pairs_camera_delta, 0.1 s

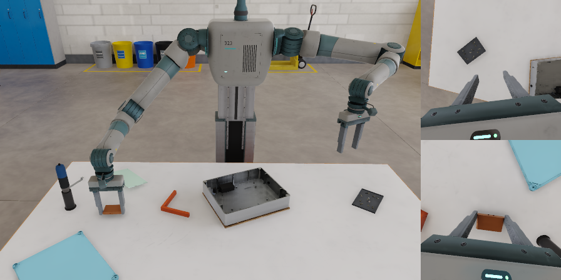R -412 297 1318, 1 89 46, -100 3 -4, 80. L 576 32 1321, 1 89 46, -91 20 -37, 72. Base. Camera 896, -1 -89 -46

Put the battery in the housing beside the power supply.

R: position x=+37 y=-40 z=-8 rotation rx=+0.0 ry=-1.6 rz=-0.8 grip=-5 | L: position x=+0 y=+0 z=+0
